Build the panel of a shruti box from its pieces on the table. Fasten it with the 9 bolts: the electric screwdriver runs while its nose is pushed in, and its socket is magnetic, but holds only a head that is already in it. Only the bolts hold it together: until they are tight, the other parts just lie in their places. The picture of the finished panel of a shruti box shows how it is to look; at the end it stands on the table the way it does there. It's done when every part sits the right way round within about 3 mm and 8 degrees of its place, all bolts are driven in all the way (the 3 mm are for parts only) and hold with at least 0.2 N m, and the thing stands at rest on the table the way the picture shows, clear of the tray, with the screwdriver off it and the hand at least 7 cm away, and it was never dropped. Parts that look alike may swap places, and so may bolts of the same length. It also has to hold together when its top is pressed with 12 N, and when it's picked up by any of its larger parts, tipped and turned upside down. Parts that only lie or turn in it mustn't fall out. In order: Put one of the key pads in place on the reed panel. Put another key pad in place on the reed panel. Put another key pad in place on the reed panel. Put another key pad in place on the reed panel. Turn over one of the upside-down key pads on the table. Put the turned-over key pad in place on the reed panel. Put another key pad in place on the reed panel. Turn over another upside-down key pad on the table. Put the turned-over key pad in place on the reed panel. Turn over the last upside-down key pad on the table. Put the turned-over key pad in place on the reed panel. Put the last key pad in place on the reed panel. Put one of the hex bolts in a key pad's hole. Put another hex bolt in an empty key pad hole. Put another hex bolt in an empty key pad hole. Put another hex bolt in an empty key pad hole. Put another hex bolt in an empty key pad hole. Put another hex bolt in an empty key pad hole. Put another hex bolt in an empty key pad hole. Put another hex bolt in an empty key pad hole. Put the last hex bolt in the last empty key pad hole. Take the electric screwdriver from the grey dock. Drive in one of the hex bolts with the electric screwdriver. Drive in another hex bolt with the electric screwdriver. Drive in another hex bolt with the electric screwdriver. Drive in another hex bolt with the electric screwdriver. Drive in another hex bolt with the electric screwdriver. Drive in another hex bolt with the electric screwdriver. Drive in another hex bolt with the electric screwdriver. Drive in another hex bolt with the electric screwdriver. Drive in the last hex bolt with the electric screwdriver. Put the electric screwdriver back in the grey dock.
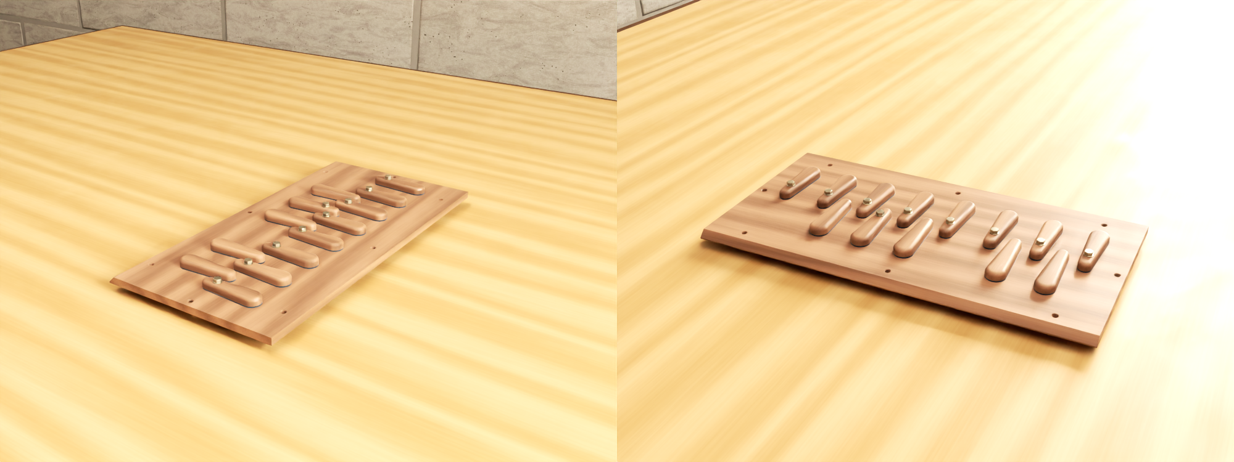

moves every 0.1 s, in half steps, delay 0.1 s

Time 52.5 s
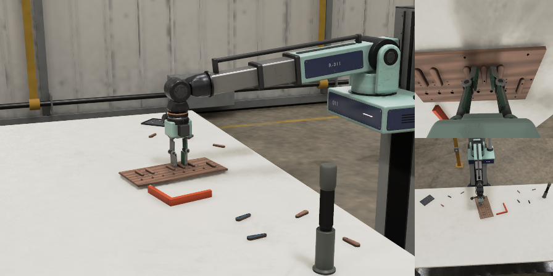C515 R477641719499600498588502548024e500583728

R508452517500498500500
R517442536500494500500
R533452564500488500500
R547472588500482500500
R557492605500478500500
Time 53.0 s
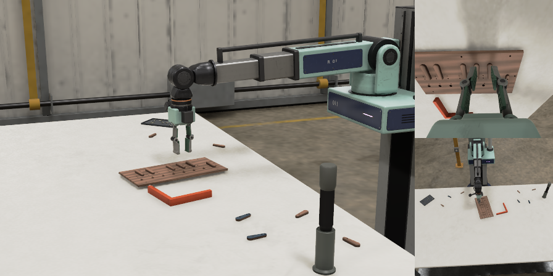C515 R482632728499600498585502553030e505575737

R560502615500478500500
R560506615500478500500
R560508615500478500500
R560508613500476500500
R560508613502476501500
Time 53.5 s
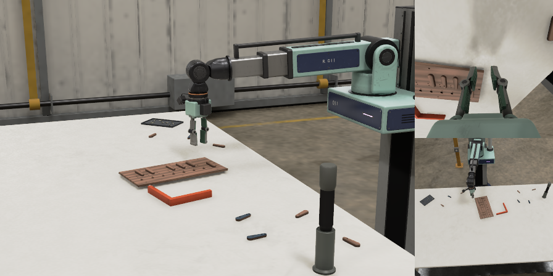C515 R495633753500600497575502567030e519576759

R560508613502476501500
R562506614502478501500
R559506610501478498500
R557508607501480498500
R543518583501484498500
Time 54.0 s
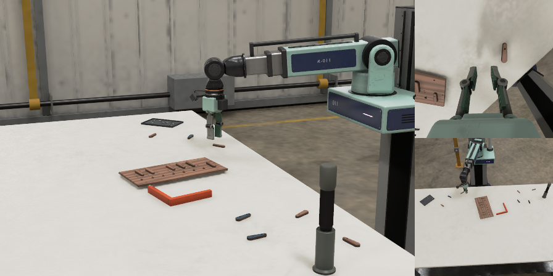C515 R508634778500600497562502578030e532577779

R530530556502488501500
R514532528
R506528511
hold
hold
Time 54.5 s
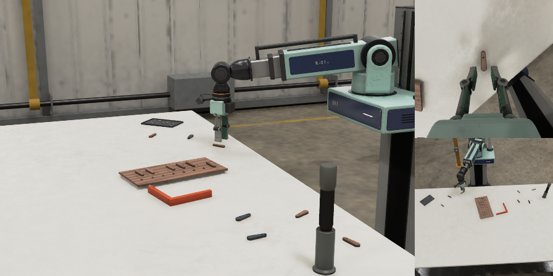C515 R512640785500600498558502582030e536581785

R500502500
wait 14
R500506500
R497518501
R497526503
R497526503
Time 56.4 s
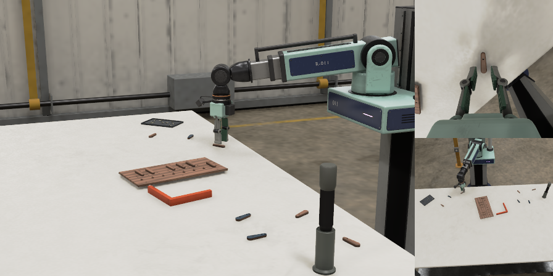C515 R512642785500600498558502581030e536583785

R497518501
hold
R500504500
hold
R500500500500500500470
R500500500
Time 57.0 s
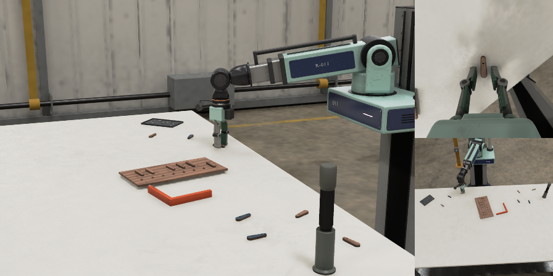C515 R512645785500600498558502581030e536585785

hold
hold
hold
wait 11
R500498500
R500486500
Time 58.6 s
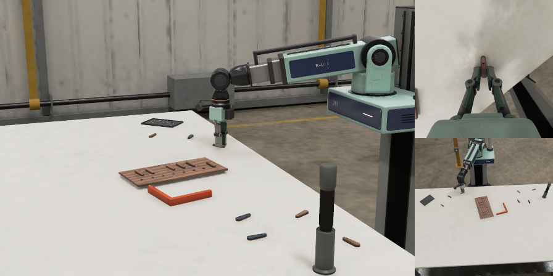C515 R511645785500600498558502581014e536585785

R499470497
R495450481500504500500
R491440459500508500500
R485450428500512500500
R479470402500518500500
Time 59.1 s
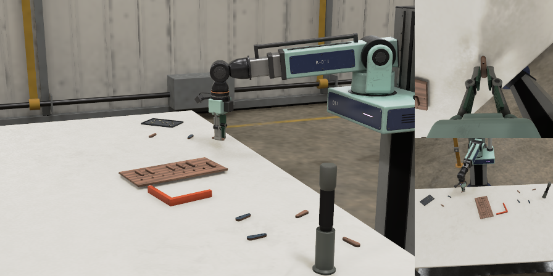C515 R510635779500600498561502579014e535577780

R475488385498520499500
R473496375498522499500
R474498373498522499500
R472500373498522499500
R472500373498522499500
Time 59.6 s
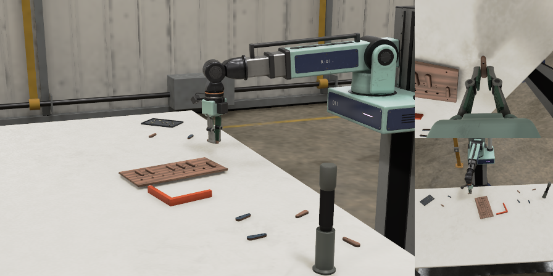C515 R504634753500600498573501568014e528576758

R471500374498524499500
R472502373500524500500
R471502374499522502500
R472502377499522502500
R475502385497520501500
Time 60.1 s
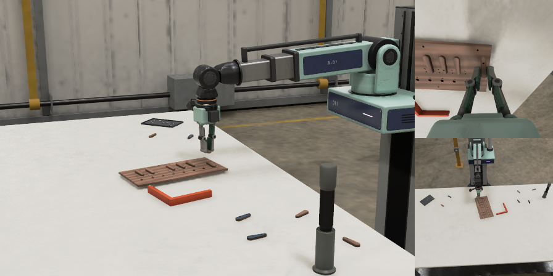C515 R498634726499600499584502555014e521577735

R481514412498516499500
R488528441498510499500
R493530471
R497524488
R499514497
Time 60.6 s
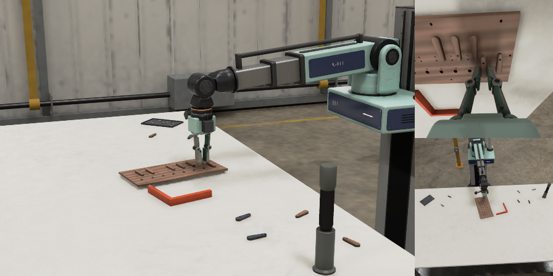C515 R495638713499600498588502548014e518580724

hold
hold
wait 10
R502504501
R502508501
R502512501
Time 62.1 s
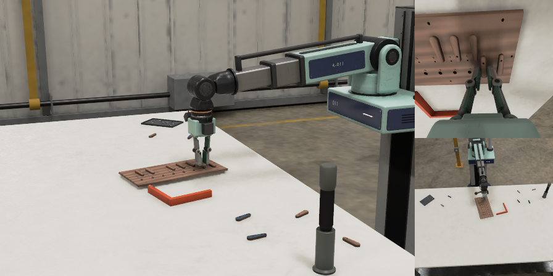C515 R495640713499600498588502548014e518582724

R500512500
R500510500
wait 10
R500502500500500500515
R500502500500500500509
hold
hold
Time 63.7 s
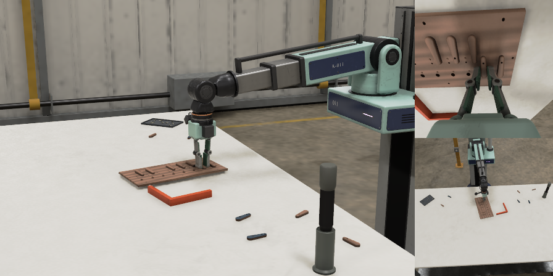C515 R495641713499600498588502548014e518583724

hold
hold
hold
hold
hold
hold
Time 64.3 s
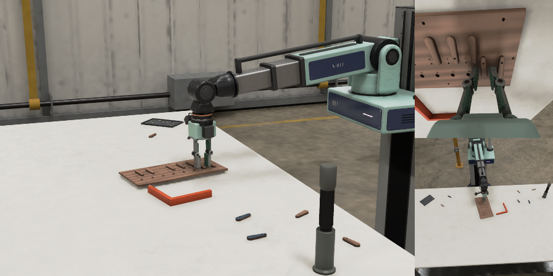C515 R495642713499600498588502548023e518583724

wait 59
R500488500
R501470498500500500507
R512450483500492500500
R526438465500480500500
R546452437500464500500
R564472416500450500500
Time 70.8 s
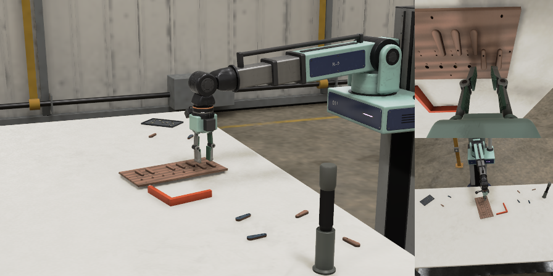C515 R498633709499600498584502554030e521575720

R575494401500440500500
R582502396500436500500
R582504396500434500500
R582506396500436500500
R580504395500436500500
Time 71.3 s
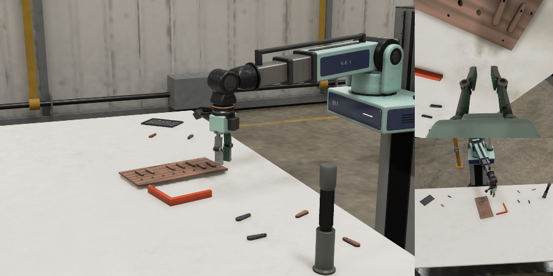C515 R515632688500600498552502586030e536575702

R581504393498436499500
R581502393499436497500
R581502393499436497500
R581504393500436500500
R581506391498436499500
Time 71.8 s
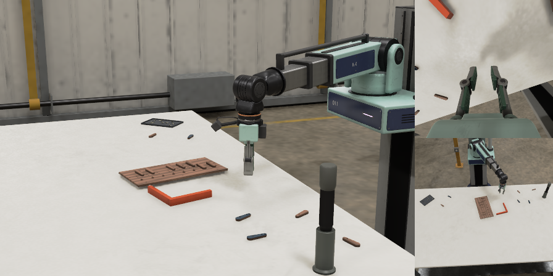C515 R533632665501600499505501600030e551575682

R582506394498436499500
R582506394498434499500
R582506394500434500500
R581506393500436500500
R577506396501438498500
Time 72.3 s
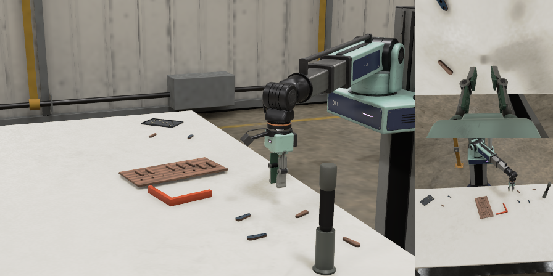C515 R551633642501600499457501590030e565577661

R574508399499440497500
R559518419498452499500
R541530444498466499500
R523532473498482499500
R509526489
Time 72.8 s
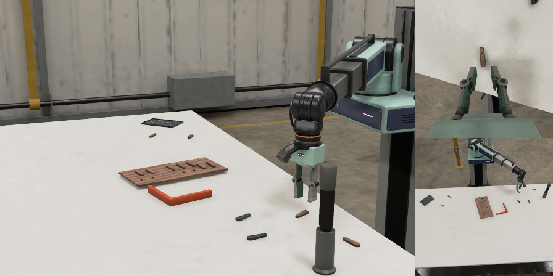C515 R564637625502600500427501569030e574580646

hold
R500506500500500500500
hold
hold
hold
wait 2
